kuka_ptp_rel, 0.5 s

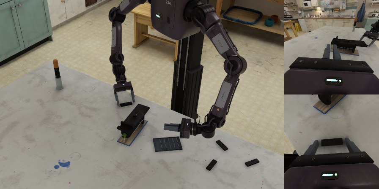R joints 20 45 -79 84 -11 2 27, 348 -73 18, 24 67 -70, 94 -34 0, 90. L joints 4 61 -64 60 47 62 -113, 414 368 167, 63 -77 -10, -77 -63 -10, 10. Torso joints 890. Base. Camera 1302 1258 1332, -50 -62 -61, -78 62 1

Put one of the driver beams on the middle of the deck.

R: PTP_REL {A1 -0.18, A2 0.05, A3 0.17, A4 0.23, A5 0.09, A6 -0.40, A7 0.27}
R: GRIP(34.2)
